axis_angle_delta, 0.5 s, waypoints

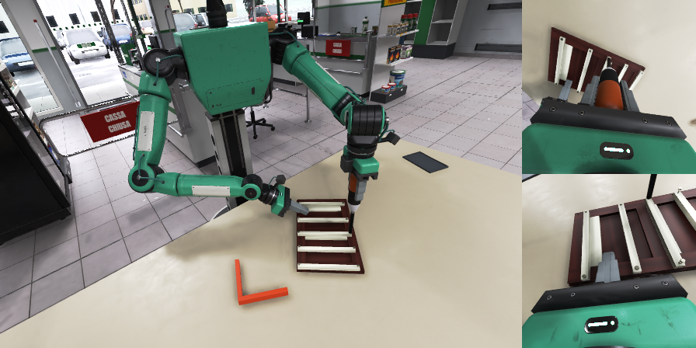R 533 67 22, 43 73 -53, 86 -50 0, 0. L 691 136 187, 0 -1 -100, 95 -30 0, 36. Base. Camera 1122 -288 643, -79 28 -55, 40 91 -11

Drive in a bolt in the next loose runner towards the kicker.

right position: -0.4 -0.8 -2.4; rotation: -0.83 0.55 -0.06 3.5
left position: 0.2 0.0 -0.5; rotation: 0.75 -0.62 0.23 0.1; gripper: 2.6
